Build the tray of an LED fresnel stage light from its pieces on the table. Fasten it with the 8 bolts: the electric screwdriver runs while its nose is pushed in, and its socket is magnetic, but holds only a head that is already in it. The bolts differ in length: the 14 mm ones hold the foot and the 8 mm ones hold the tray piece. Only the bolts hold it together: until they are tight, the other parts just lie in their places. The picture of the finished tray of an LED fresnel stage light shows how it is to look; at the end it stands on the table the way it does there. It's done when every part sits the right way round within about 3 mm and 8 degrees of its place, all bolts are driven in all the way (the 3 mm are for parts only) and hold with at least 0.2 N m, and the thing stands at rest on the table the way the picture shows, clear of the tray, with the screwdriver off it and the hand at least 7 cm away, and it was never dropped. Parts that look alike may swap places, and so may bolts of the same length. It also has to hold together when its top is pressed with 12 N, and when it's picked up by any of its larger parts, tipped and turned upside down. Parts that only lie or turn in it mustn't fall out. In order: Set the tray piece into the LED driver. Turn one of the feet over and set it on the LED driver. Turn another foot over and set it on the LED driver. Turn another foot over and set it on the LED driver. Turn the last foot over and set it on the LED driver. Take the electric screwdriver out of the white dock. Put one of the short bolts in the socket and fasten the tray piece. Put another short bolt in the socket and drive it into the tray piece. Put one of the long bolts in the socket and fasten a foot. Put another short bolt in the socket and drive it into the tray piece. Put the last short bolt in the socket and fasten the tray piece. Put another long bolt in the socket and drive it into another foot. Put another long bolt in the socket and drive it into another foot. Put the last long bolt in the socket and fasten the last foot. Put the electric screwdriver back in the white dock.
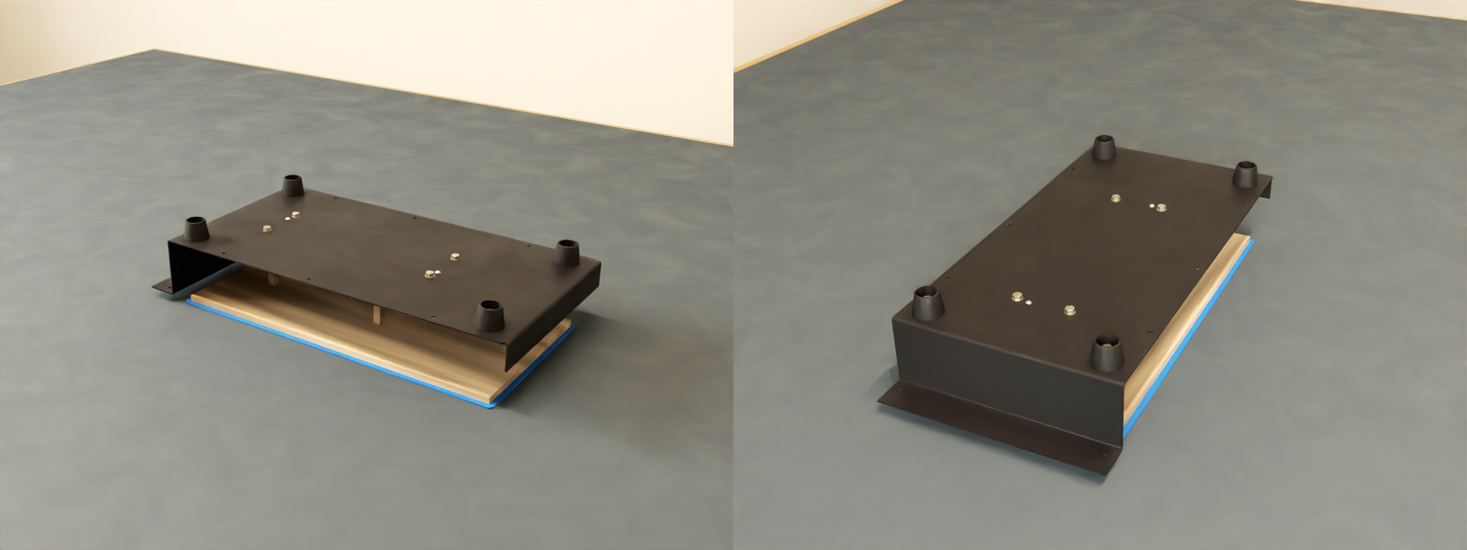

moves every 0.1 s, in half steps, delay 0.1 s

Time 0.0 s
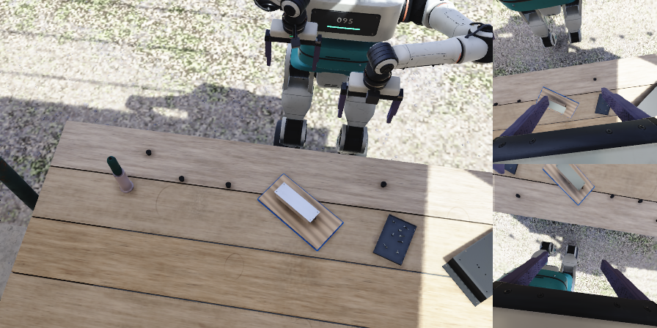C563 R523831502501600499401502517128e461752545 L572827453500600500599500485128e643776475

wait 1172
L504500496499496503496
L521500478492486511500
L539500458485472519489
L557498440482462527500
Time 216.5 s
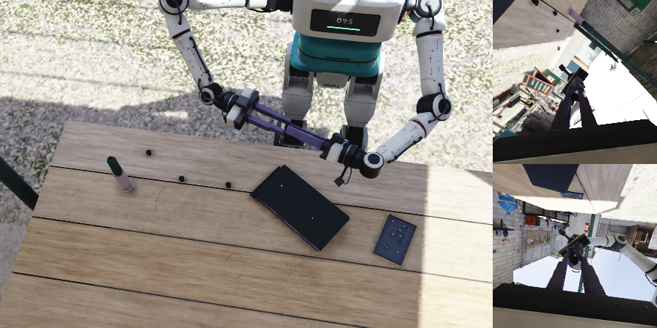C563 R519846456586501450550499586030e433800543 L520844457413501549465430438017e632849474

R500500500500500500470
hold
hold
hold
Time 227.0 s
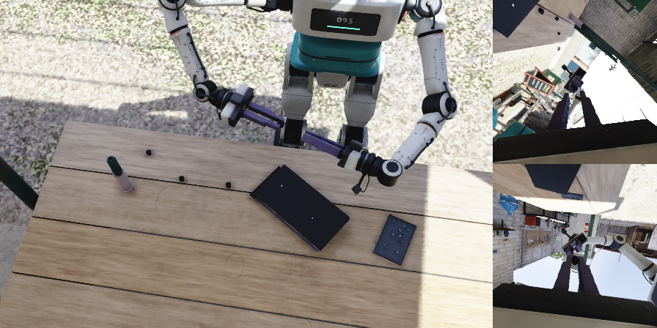C563 R514845458586501450550499586016e432799547 L532844450413501549465430438025e636849474

Re517458467
Re521454462
Re525452456
Re529454454
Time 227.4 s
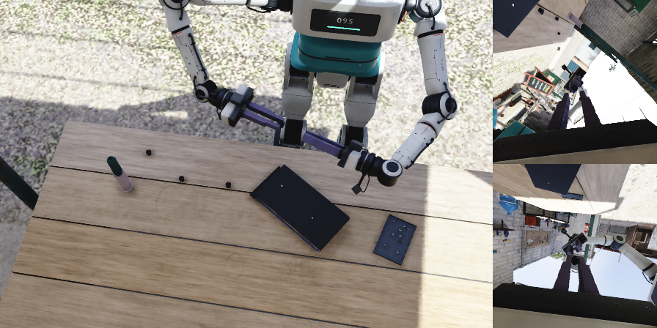C563 R514845458586501450550499586016e437789540 L532844450413501548465430438025e637849474

Re534456452
Re532464457
R500500500
hold
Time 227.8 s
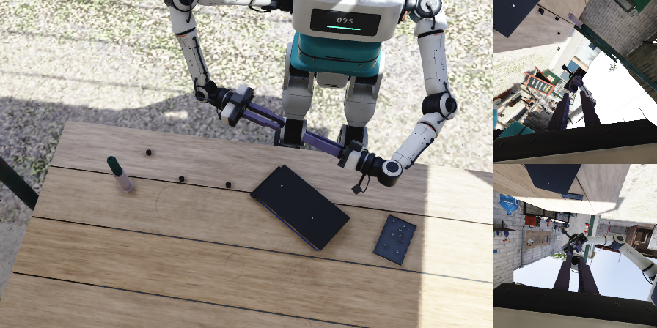C563 R514845458586502450550499586016e442781532 L532844450413501548465430438025e637849474

hold
hold
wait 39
R497498499500502500500
R474490502496510502500e482502540
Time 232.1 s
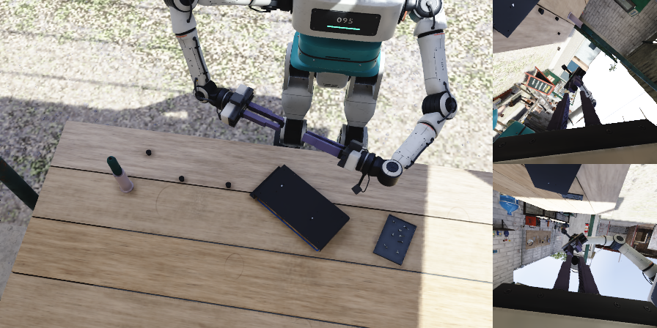C563 R514845458586501450550499586016e442782532 L532844450413501548465430438025e636849474

R445482507492520506500e464510590
R422476510489528510500e465510618
R411472506490534512500
R406472505491536513500e504470588
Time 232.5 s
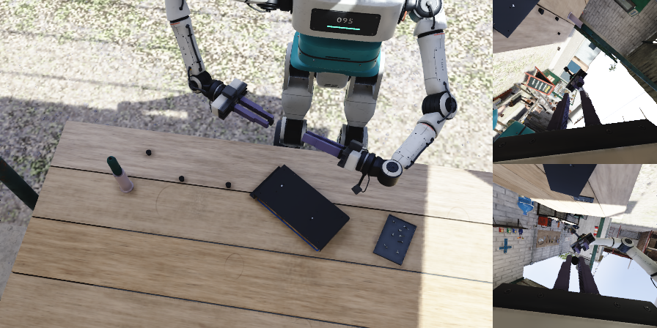C563 R503842459578502438562506578016e437783548 L532844450413501549465430438025e636849474

R401472507490538516500e513464579
R397476509491540518500e513476583
R397480509491540518500e514488580
R408486508493534517500e510510582
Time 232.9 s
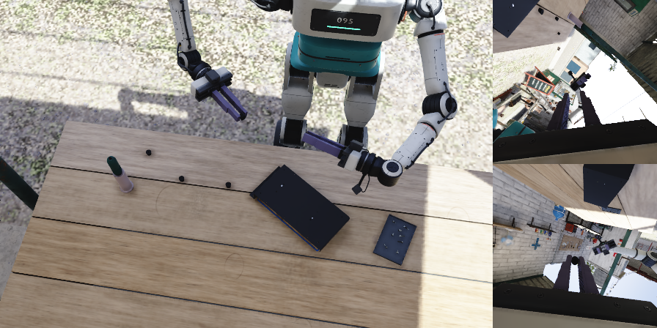C563 R479835461554506416582521554016e439777571 L532844450413501548465430438025e636849474

R423490507496528513500e503536586 L500500500
R433490505496526511500e502550584
R435492504497524513500e506556578
R437492503497524513500e508562570
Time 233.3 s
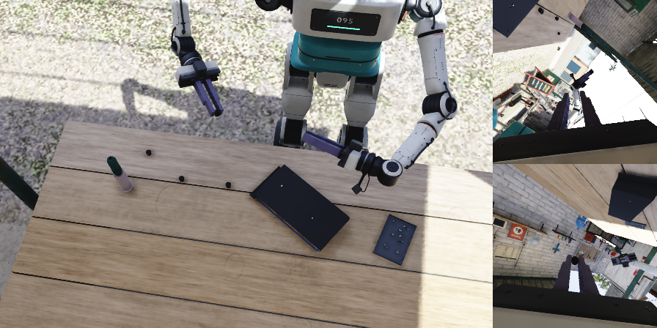C563 R462833463534507406589531535016e440786589 L532844450413501549465430438025e637850474

R434492502497526513500e509566563
R434492502498526514500
R428494505498526514500
R425498506500528513500
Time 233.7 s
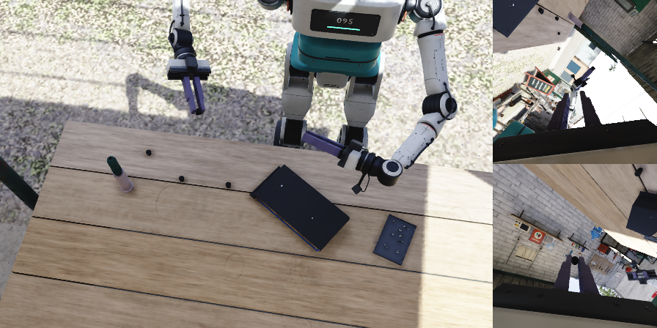C563 R447832463516508402590541518016e442800601 L532844450413501548465430438025e637850474

R420502506501530515500
R415508505502532517500
R409516506503534519500
R406524505504538521500e515604499
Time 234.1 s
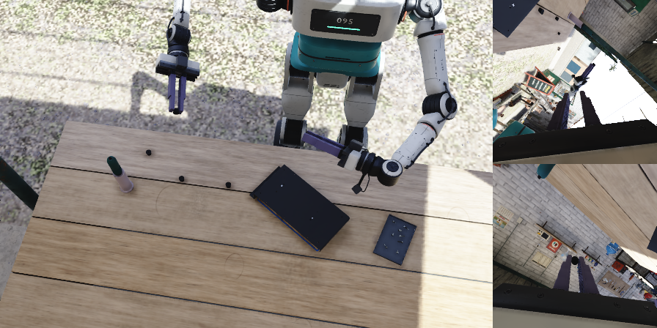C563 R432833465495509401587549500016e444815606 L532844450413501548465430438025e637850474

R407532506505542524500e515602486
R420540500508548525500e509596469
R442542491514548520500e492560453
R476542483523536502500e460478446
